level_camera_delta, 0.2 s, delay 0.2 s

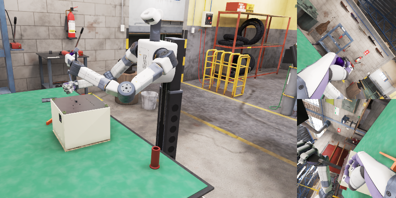R -459 435 1485, 71 -30 -63, -64 8 -76, 0, tips 18 40 105, 19 52 108, 7 43 68, -10 41 61, -21 40 55. L -448 256 1551, 23 -8 97, 97 11 -22, 0, tips 36 -63 103, 20 -37 69, 5 -36 69, -9 -32 65, -22 -30 62. Base. Camera 655, 2 32 95, 100 -5 0

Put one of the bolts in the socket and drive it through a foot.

R500498500500499500500t501502499i500498499m500500500r500500500l500500501 L500499500499500500500t498498499i502492490m499490488r498489486l499490484 B500500500
